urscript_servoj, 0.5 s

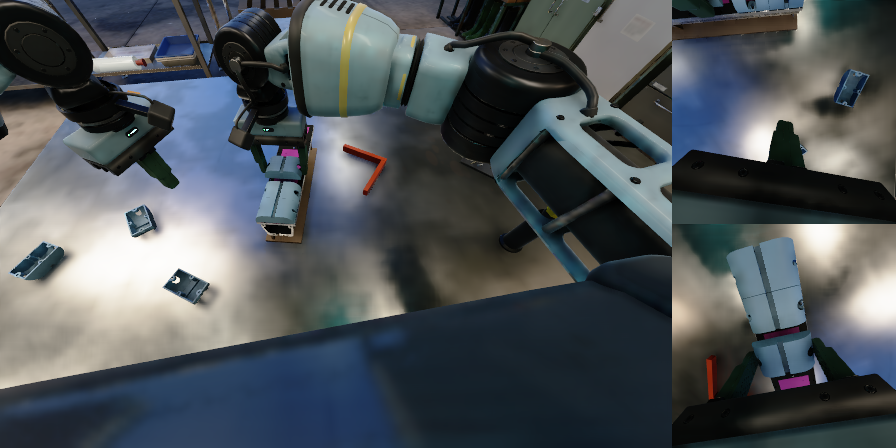R joints 125 1 -91 65 -88 91 -102, 568 38 876, 0 0 -100, 24 97 0, 76. L joints 137 46 -100 100 100 -88 -68, 530 240 912, 0 -1 -100, -86 51 -1, 0. Torso joints 332. Base. Camera 205 -11 1217, 51 -9 -85, -17 -99 0
servoj([2.1755, 0.0112, -1.5801, 1.1405, -1.5287, 1.5829, -1.7750]) # right
rq_move(79) # right
servoj([2.3862, 0.8014, -1.7517, 1.7526, 1.7420, -1.5378, -1.1802]) # left
rq_move(255) # left
set_torso([0.332])
set_base([0.000, 0.000, 0.0000])

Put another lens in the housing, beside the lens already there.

servoj([2.1507, 0.0220, -1.5935, 1.1855, -1.5444, 1.5589, -1.7411]) # right
rq_move(101) # right
servoj([2.3863, 0.8010, -1.7519, 1.7526, 1.7418, -1.5380, -1.1794]) # left
rq_move(254) # left
